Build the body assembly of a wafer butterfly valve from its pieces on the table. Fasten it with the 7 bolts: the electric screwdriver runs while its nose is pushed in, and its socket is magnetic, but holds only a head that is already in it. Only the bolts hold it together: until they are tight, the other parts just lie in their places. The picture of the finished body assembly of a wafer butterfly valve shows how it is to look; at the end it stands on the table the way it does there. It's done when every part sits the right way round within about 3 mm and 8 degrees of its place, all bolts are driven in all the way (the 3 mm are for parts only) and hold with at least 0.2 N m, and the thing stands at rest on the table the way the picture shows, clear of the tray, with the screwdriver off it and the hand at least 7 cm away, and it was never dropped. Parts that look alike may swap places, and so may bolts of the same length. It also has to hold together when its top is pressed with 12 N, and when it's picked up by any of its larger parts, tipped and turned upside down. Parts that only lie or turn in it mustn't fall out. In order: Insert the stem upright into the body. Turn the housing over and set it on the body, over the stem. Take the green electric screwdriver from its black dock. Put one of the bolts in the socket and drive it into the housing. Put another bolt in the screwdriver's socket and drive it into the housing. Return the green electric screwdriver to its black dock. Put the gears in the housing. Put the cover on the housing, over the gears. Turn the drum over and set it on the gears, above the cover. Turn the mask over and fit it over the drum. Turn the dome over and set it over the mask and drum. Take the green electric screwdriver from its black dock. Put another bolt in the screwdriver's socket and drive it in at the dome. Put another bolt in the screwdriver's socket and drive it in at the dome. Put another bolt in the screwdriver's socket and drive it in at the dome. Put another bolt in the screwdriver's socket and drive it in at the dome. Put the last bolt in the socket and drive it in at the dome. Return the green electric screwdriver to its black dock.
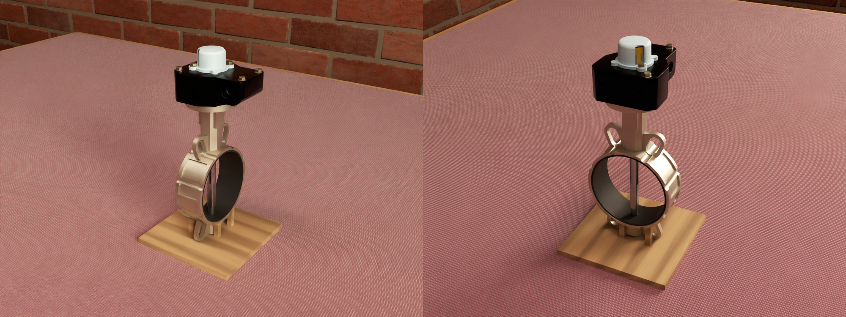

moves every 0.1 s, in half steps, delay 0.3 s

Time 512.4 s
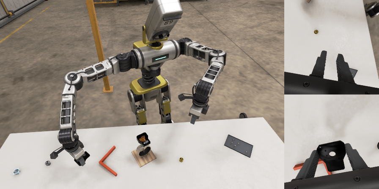C541 R412711362499600500418500558058e406630429 L560669392497600503551499586023e596615454

R538472487500438500500
R537472490500438500500
R538474494500436500500
R540476500500436500500e505490494
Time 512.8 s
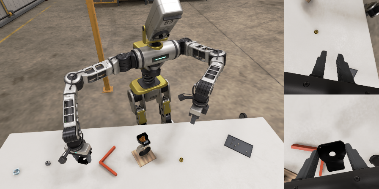C541 R420705359500600499401500514058e407629427 L560669392497600503551499586023e596615454

R542480506500438500500
R544484512500438500500
R543488518500438500500
R543488518500438500500
